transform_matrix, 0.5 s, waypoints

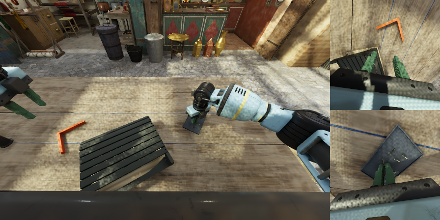R 547 -164 21, 0 0 -100, 42 -91 0, 6. L 434 438 256, 0 0 -100, 100 6 0, 46. Base. Head 0 50. Camera 194 0 537, 64 0 -77, 0 -100 0
right matrix: 0.909 0.416 0.003 0.547 0.416 -0.909 0.000 -0.164 0.003 0.001 -1.000 0.021; gripper: 0.006
left matrix: -0.060 0.998 0.004 0.434 0.998 0.060 0.000 0.438 0.000 0.004 -1.000 0.256; gripper: 0.046
base: 0.000 0.000 0.000
head: 0.002 0.874

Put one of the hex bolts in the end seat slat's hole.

right matrix: 0.973 0.218 -0.079 0.535 0.226 -0.966 0.124 -0.138 -0.049 -0.138 -0.989 0.077; gripper: 0.000
left matrix: -0.060 0.998 0.004 0.434 0.998 0.060 0.000 0.437 0.000 0.004 -1.000 0.256
head: 0.000 0.874
